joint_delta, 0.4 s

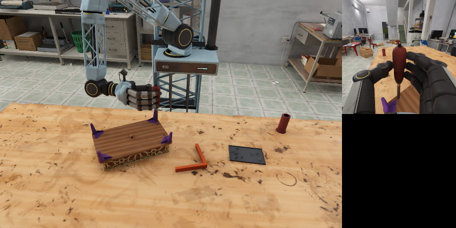R joints 48 48 8 122 57 89 -76, 503 -71 214, 17 98 -2, 98 -17 -4, 29, tips 0 -26 175, 30 25 177, 0 26 177, -30 24 178. Torso joints 481. Camera 1359 60 702, -83 -6 -56, -8 100 2

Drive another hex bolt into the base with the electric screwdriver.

R499506500498500497497485t500519492i500488496m500490497r500489496
